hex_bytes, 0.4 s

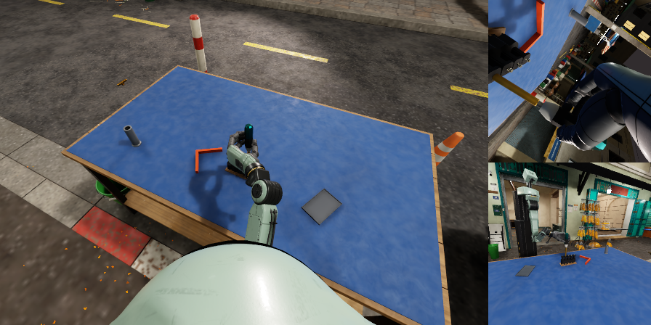R 12 581 544, 28 13 95, -96 7 28, 23, tips 18 32 149, 27 74 150, 5 74 150, -16 73 146. Base. Camera 810, 0 79 61, 100 0 0

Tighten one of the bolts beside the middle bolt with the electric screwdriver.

8047FF804800800800ED0800800800800800800800800800800800800800800800
